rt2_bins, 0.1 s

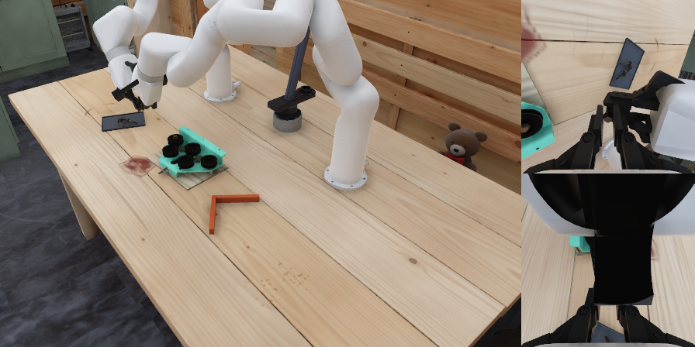R 416 -245 130, -1 67 -74, 100 0 0, 20. L 420 -206 152, 0 -54 -84, 0 -84 54, 13. Camera 890 962 810, -49 -61 -62, -78 62 0

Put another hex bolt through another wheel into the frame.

0 128 126 130 128 128 128 199 128 130 131 129 127 128 255
